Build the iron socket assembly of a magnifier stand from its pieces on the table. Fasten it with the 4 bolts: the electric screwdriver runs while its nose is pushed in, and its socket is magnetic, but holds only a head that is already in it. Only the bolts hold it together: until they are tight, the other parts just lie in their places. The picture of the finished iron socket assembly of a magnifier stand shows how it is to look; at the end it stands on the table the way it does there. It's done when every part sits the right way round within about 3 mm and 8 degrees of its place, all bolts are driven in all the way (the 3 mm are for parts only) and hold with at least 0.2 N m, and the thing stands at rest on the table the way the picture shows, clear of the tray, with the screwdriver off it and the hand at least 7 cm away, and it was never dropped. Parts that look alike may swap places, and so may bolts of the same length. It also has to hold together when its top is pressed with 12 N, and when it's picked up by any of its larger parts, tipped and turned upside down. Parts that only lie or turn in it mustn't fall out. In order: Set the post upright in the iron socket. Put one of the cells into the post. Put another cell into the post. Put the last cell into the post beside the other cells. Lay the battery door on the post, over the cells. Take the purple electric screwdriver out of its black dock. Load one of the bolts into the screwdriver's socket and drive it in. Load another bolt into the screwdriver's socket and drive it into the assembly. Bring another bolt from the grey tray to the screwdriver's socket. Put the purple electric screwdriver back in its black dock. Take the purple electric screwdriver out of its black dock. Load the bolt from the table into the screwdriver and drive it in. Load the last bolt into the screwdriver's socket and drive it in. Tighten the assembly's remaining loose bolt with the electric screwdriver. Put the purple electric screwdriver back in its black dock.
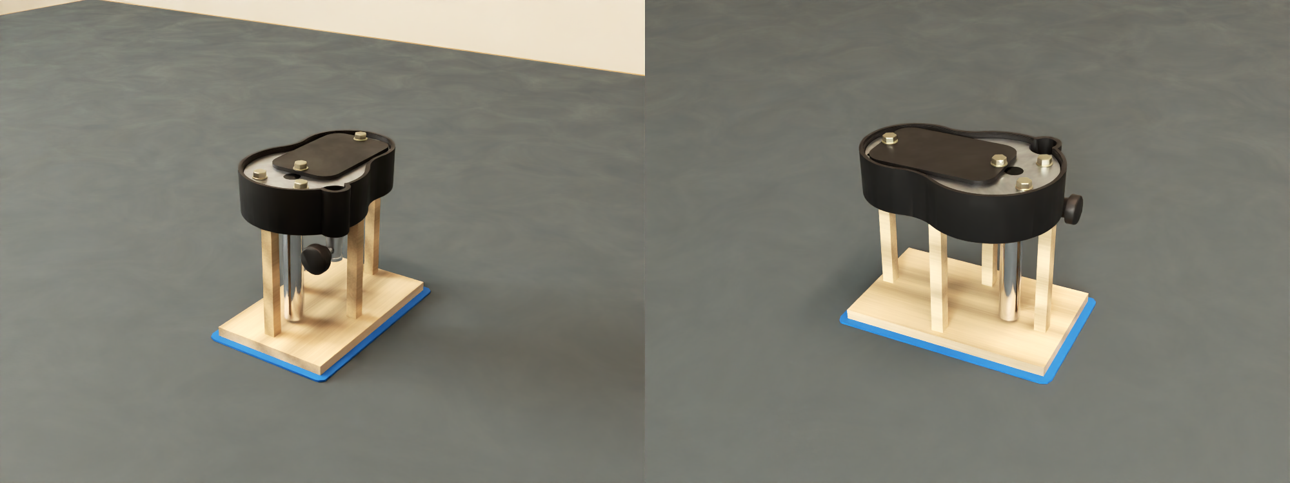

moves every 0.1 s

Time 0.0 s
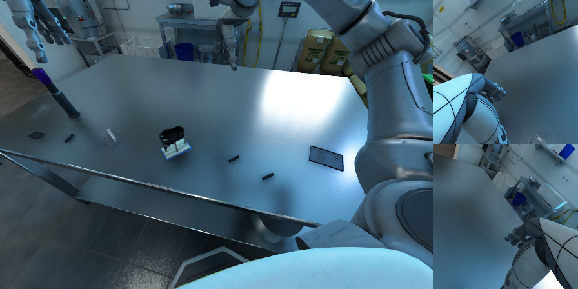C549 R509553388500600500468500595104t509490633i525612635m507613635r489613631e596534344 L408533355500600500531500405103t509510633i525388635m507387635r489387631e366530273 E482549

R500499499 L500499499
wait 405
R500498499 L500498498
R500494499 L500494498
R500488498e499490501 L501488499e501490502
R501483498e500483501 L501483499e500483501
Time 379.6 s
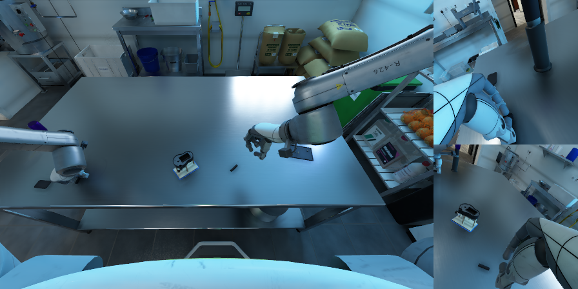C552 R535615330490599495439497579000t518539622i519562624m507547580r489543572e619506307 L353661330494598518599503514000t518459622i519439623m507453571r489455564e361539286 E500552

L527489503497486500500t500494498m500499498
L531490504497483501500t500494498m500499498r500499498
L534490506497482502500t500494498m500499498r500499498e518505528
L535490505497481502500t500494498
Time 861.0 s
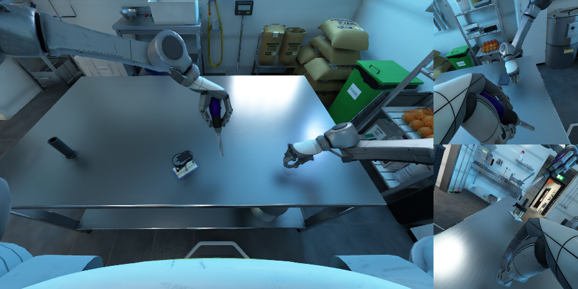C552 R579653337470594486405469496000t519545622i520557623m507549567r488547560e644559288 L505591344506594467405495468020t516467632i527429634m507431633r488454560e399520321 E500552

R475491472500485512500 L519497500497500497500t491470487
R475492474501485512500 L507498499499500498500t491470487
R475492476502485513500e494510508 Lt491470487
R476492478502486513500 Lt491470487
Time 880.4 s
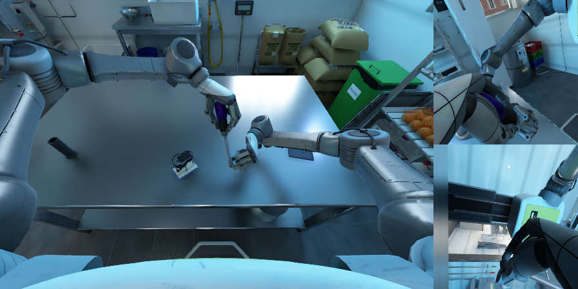C552 R515632328413529461525459412000t519545622i520557623m507549567r488547560e604591315 L508595342511594469405518524020t516467632i526429634m507431633r488454560e405543328 E500552

Rt502506497 L501507495500499500500t491470487
Rt502506497 L501507495500499500500t491470487
Rt502506497 L500506496t491470487
Rt502506497 L500504497500499500500t491470487
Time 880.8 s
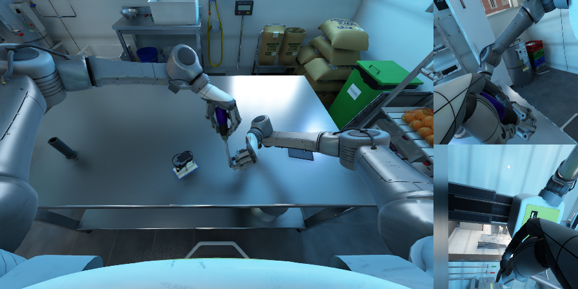C552 R515632328413529461525459412000t519545622i520557623m507549567r488547560e604591315 L509599341511594469404518523020t516467632i526429634m507431633r488454560e404544328 E500552

Rt502506497 L500503498t491470487
Rt502506497 L500501498t491470487
Rt502506497 L501500498t491470487
Rt502506497 L501500497t491470488m500509497
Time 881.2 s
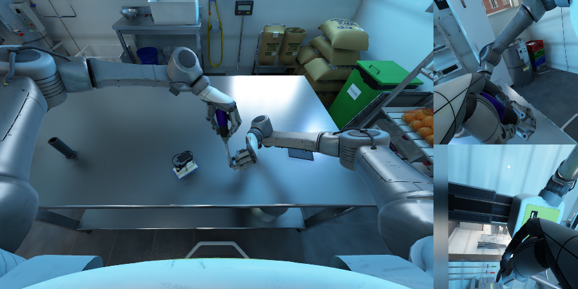C552 R515632328413529461525459412000t519545622i520557623m507549567r488547560e604591315 L509600341511594469404518522020t516467632i526429634m507431633r488454560e404545328 E500552

Rt502506497 L500500498500499501500t491470488
Rt502506497 L499499499500496502500t491470487
Rt502506497i500496499 L499499499499494502500t491470487m500509496
Rt502506497 L499498498499493502500t491470487
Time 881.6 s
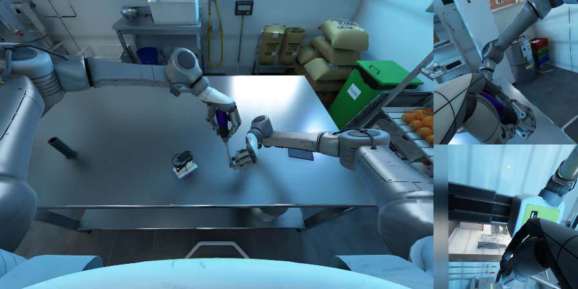C552 R515632328413529461525459412000t519545622i520557623m507549567r488547560e604591315 L509600341511594468403516516020t516467632i526429634m507431633r488454560e404544327 E500552

Rt502506497 Lt491470487
Rt503506497 L501499499501505499500t491470487
Rt503506497 L501499499502512496500t491470487
R500499499t503506497 L500500499503514495500t491470487
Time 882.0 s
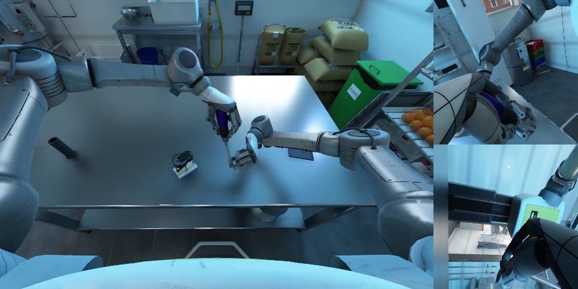C552 R515632328413529461525459412000t519545622i519557623m507549567r488547560e604591315 L509600341511595469405519525020t516467632i526429634m507431633r488454560e405545328 E500552

Rt503506497i501496498 L499500498503514494500t491470487
Rt503506497 L500499498503514495500t491470487
Rt503506497 L501499499502509497500t491470487
Rt502506497 L500499499500498501500t491470487
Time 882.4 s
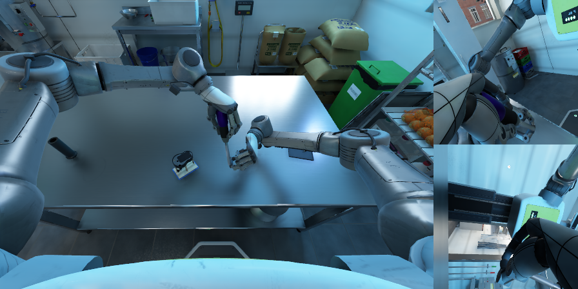C552 R515632328413529461525459412000t519545622i520557623m507549567r488547560e604591315 L509600340512595470411524540020t516467632i526429634m507431633r488454560e408549329 E500552

Rt502506497 L499499499498490504500t491470487
Rt502506497 L499498498498487505500t491470487
Rt502506497 L499497498498486505500t491470487
Rt502506497 L499498499498486505500t491470487
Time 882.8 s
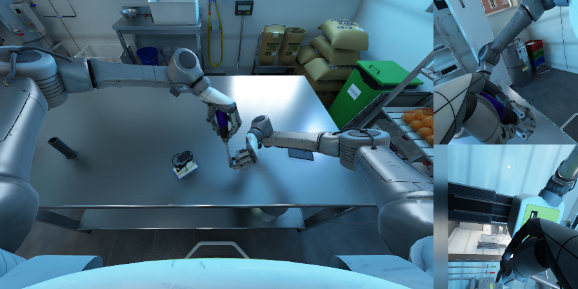C552 R515632328413529461525459412000t519545622i520557623m507549567r488547560e604591315 L509600340511594469404517520020t516467632i526429634m507431633r488454560e405545328 E500552

Rt502506497 L500499500498486505500t491470487
Rt502506497 L499498499497486505500t491470487
Rt502507497 L499498498498490504500t491470487
Rt502506497 L500498498501501500500t491470487
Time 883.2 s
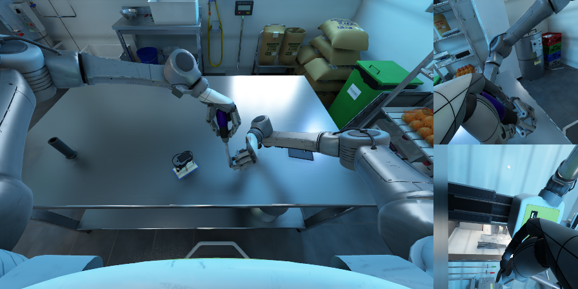C552 R515632328413529461525459412000t519545622i520557623m507549567r488547560e604591315 L509600340510594468401511504020t516467632i526429634m507431633r488454560e402540326 E500552

Rt502506497 L501498499502510496500t491470487
Rt502506497 L500499500502514494500t491470487
Rt502506497 L500499499502512495500t491470487
Rt502506497 Lt491470487
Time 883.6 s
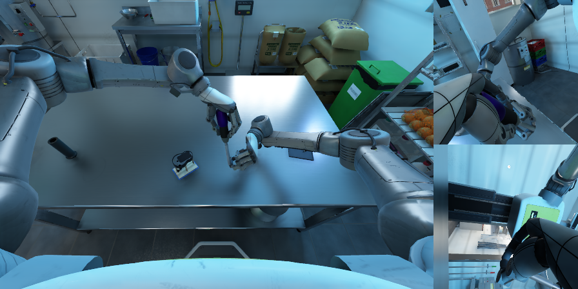C552 R515632328413529461525459412000t519545622i520557623m507549567r488547560e604591315 L509600340511594469404518521020t516467632i526429634m507431633r488454560e404545327 E500552

Rt502506496 L500499498501502499500t491470487
Rt503506496 L500499498500501500500t491470487
Rt503506497 Lt491470487
Rt503507497 Lt491470487
Rt503507497 Lt491470487
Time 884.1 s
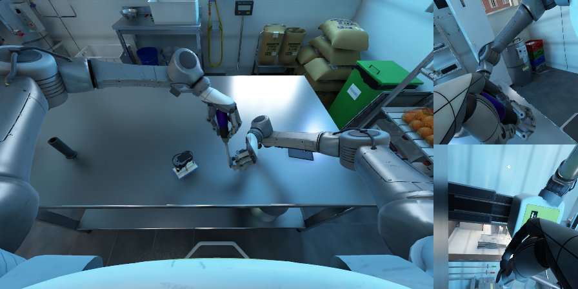C552 R515632328413529461525459412000t519545622i520557623m507549567r488547560e604591315 L509600340510595469404518522020t516467632i526429634m507431633r488454560e405545328 E500552

Rt503507497 Lt491470487
Rt503507497 Lt491470487
Rt503507497 Lt491470487
R500499499t503506497 Lt491470487
Rt503506497 Lt491470487
Rt503506497 Lt491470487
Rt503506497 Lt491470487
Rt503506497i500497498 Lt491470487
R500499499501500500500t502504498i500498499 Lt491470487
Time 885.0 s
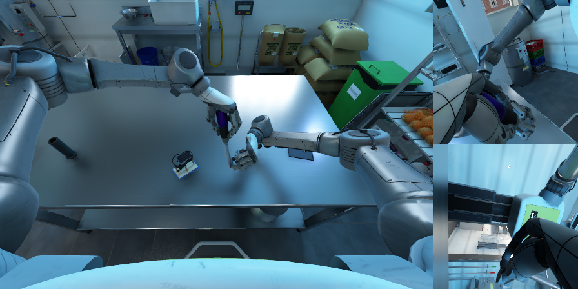C552 R515632328413529461525459412000t519545622i520557623m507549567r488547560e604591315 L509600340510594469404518522020t516467632i526429634m507431633r488454560e405545328 E500552

Rt502503498i500499499m500500501 Lt491470487
R501500498t501502499i500499500m500499502r500499501 Lt491470487
R501502498t501502499m500499503r501499502 Lt491470487
R501503498t501502499i500499500m500499503r501499503 Lt491470487
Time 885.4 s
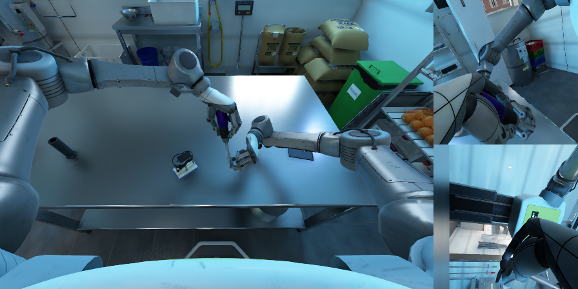C552 R515633327413529461525460412000t519545622i519558623m507548569r489546561e605591315 L509601340511594469404518522020t516467632i526429634m507431633r488454560e405546328 E500552

R500502497t501502499i500498499m500500503 L500498499t491470487
R500501497t501501500r500499502 Lt491470487
Rt501501500m500500502r500499502 Lt491470487
Rt501501500m500500502 Lt491470487
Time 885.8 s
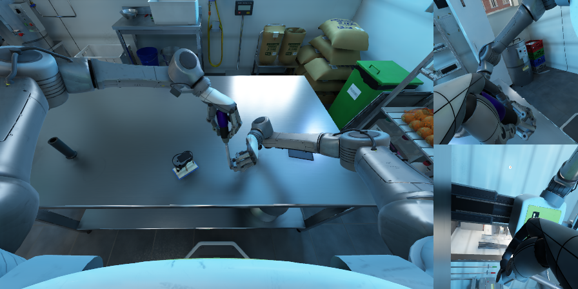C552 R515633327413529461525460412000t519545622i519557623m507547572r489545564e605591315 L510600340510594469404518522020t516467632i526429634m507431633r488454560e405546328 E500552

Lt491470487
Rr500500501 Lt491470487
Lt491470487
R500499499m500500501 Lt491470487
Lt491470487
Lt491470487
Lt491470487
Lt491470487
Lt491470487
Lt491470487
Lt491470487
Lt491470487
Lt491470487
Lt491470487
Lt491470487
Lt491470487
Lt491470487
Lt491470487
Lt491470487
Lt491470487
Lt491470487
Lt491470487
Lt491470487i498515495
Lt491470487
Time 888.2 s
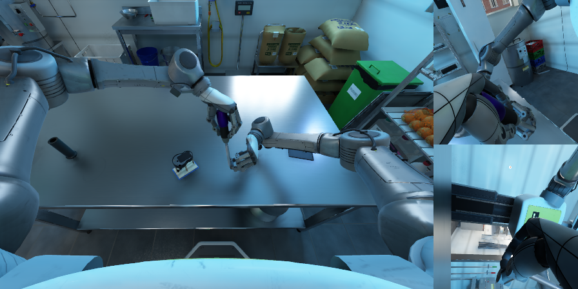C552 R515633327413529461525460412000t519545622i520557623m507547574r489545566e605591315 L510600340511594469404518522020t516467632i527429634m507431633r488454560e405546328 E500552

Lt491470487i497514495
Lt491470487
Lt491470487
Lt491470487
Lt491471487
Lt491471487
Lt491470487
Lt491471487
Lt491471487
Lt491471487
Lt491471487
Lt491471487
Lt491471487
Lt491471487
Lt491471487
Lt491471487m499510496
